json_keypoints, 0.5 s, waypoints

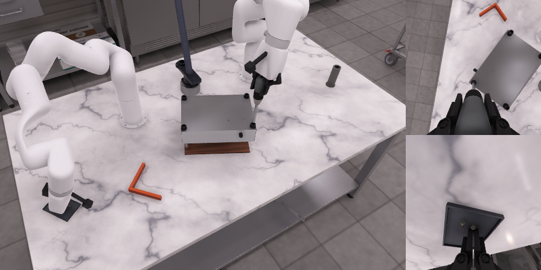R 373 -725 31, -21 -28 -94, 80 -60 0, 2. L 479 26 360, 5 -29 -96, -99 -16 0, 36. Camera 1110 -552 1049, -58 33 -75, 49 87 0
{"right": {"points": [398.0, -691.4, 143.9, 364.3, -718.0, 31.3, 381.7, -731.1, 31.3]}, "left": {"points": [473.1, 60.6, 475.2, 451.6, 21.4, 360.3, 506.9, 30.6, 360.5]}}

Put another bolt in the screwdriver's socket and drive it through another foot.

{"right": {"points": [392.9, -678.4, 157.6, 364.7, -700.4, 42.6, 381.0, -712.1, 42.6]}, "left": {"points": [467.9, 57.7, 479.3, 453.6, 18.3, 364.5, 498.6, 28.7, 364.6]}}
